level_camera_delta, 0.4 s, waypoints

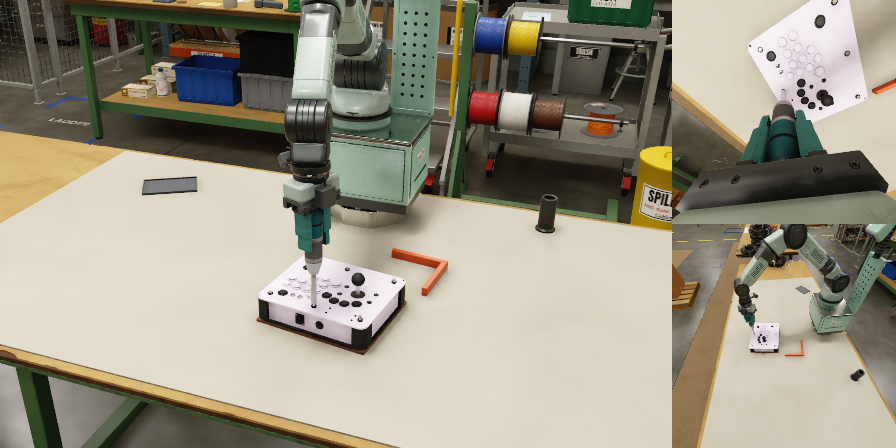R -38 629 1183, 3 100 -3, 72 0 70, 33. Camera 829, 0 45 89, 100 0 0

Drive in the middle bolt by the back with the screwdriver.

R501503500500500499467
